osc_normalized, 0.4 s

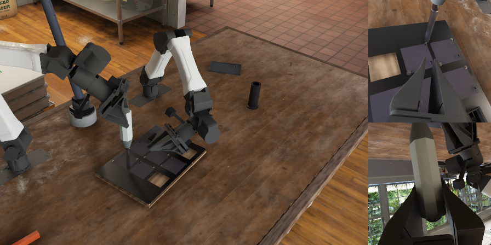R 346 -81 216, 62 48 -61, -61 79 0, 34. L 369 -3 85, -30 -81 -50, -94 34 2, 12. Camera 1034 -653 883, -51 62 -60, 75 66 4

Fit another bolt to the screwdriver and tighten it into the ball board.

[0.010, 0.007, -0.016, 0.007, -0.009, 0.000, 0.37, 0.000, 0.000, 0.000, 0.000, 0.000, 0.000, 0.68]
